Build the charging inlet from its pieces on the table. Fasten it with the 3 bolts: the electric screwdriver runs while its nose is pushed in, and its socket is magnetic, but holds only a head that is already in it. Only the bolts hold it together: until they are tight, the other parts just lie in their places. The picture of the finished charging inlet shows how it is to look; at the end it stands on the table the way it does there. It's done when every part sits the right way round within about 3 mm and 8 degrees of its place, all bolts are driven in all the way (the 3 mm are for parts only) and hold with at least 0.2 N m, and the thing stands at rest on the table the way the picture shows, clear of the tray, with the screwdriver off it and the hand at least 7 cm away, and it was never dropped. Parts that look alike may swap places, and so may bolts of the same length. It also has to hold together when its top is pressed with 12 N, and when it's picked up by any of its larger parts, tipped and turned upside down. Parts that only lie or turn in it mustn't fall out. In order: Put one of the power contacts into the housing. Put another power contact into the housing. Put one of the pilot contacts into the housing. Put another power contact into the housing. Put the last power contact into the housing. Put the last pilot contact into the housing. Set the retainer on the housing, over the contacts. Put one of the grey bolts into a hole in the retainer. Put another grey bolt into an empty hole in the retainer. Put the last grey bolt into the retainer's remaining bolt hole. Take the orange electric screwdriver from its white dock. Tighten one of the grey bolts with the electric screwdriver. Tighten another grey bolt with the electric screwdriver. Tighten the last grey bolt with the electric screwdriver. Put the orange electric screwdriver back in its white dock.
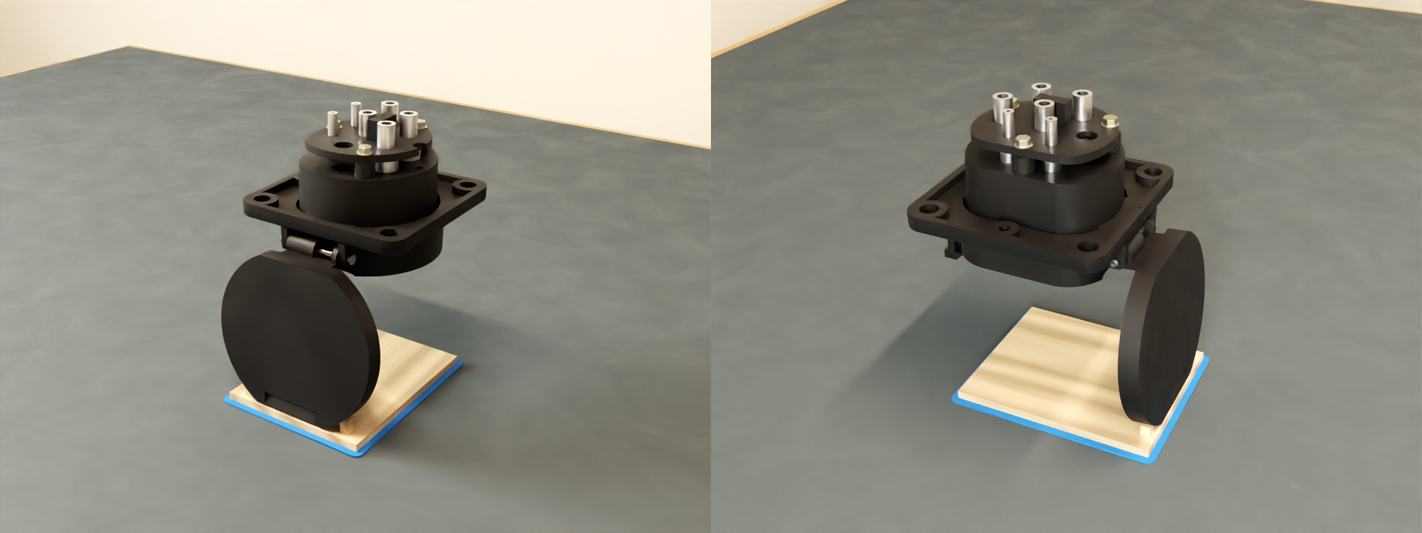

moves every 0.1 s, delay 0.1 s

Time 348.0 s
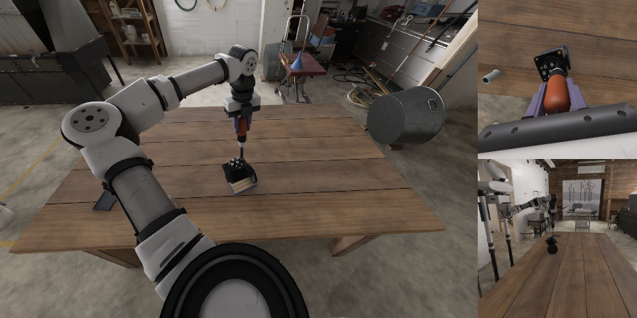C548 R504593375500600500592500539034e441544311

R472491485
R461499480
R456503477
R454506477
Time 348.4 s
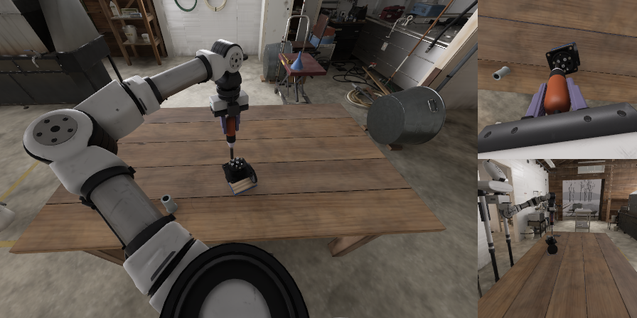C548 R490591367501600500592499539034e431545299

R454507478
R454506479e477505462
R454505479
R453505477
